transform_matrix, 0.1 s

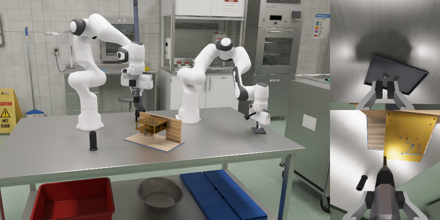R 420 -94 305, 0 -2 -100, 70 71 -1, 33. L 401 730 45, 1 0 -100, -100 -1 -1, 7. Camera 2079 -364 663, -93 25 -26, 25 97 2
right matrix: -0.714 0.701 0.000 0.420 0.700 0.714 -0.019 -0.094 -0.013 -0.014 -1.000 0.305; gripper: 0.033
left matrix: 0.011 -1.000 0.008 0.401 -1.000 -0.011 0.003 0.730 -0.003 -0.008 -1.000 0.045; gripper: 0.007

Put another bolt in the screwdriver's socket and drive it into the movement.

right matrix: -0.713 0.701 0.004 0.420 0.701 0.713 -0.014 -0.094 -0.013 -0.008 -1.000 0.302; gripper: 0.000
left gripper: 0.008
